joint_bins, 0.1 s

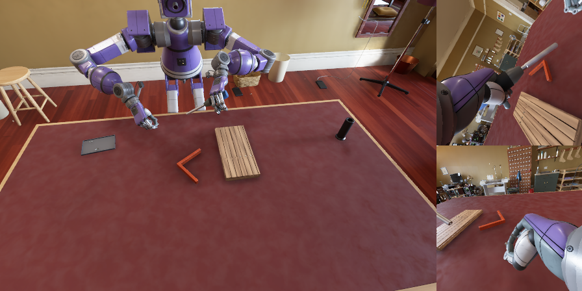R joints 87 70 -72 121 48 -30 81, 515 -141 76, 7 65 -76, 100 -5 5, 0, tips 18 41 105, 19 53 107, 7 45 63, -10 43 56. L joints 94 55 -60 132 26 -75 32, 555 159 174, 50 26 -83, -79 53 -31, 0, tips 19 -68 115, 22 -74 125, 5 -43 121, -13 -61 121. Torso joints 324. Base. Camera 1339 11 789, -67 12 -73, 15 99 2

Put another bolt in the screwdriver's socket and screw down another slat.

128 128 129 129 127 127 131 2 128 128 128 128 128 128 128 128 128 128 128 128 128 128 128 128 128 128 128 0 128 128 128 128 128 128 128 128 128 128 128 128 128 128 128 128
